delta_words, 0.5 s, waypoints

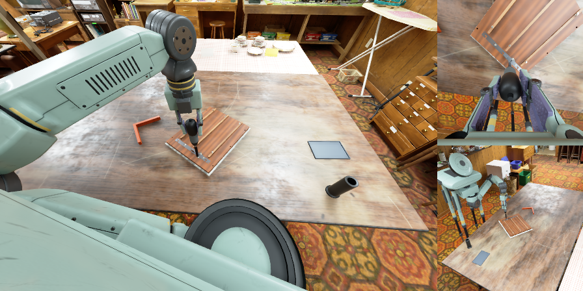R -86 342 324, 0 100 0, 99 0 12, 36. Base. Head 19 53. Camera 1295, 0 80 60, 100 0 0

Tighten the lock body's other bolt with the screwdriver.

R right 10 up 16 away 3 close 36
